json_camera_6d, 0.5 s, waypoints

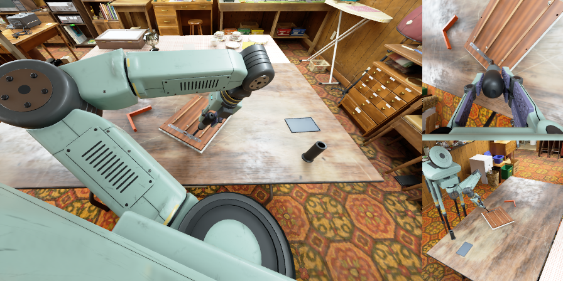R -11 -79 514, -43 31 85, 90 13 40, 36. Base. Head 19 53. Camera 1298, 0 -60 -80
{"arm": {"position": [-0.011, -0.079, 0.514], "rotation": [-0.012, -0.941, 0.339, 0.905, 0.134, 0.404], "gripper": 0.036}, "base": [0.000, 0.000, 0.000], "head": [0.326, 0.932]}

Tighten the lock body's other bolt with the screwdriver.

{"arm": {"position": [-0.013, -0.080, 0.516], "rotation": [-0.013, -0.942, 0.336, 0.906, 0.131, 0.403], "gripper": 0.000}, "base": [0.001, 0.000, 0.000], "head": [0.326, 0.932]}
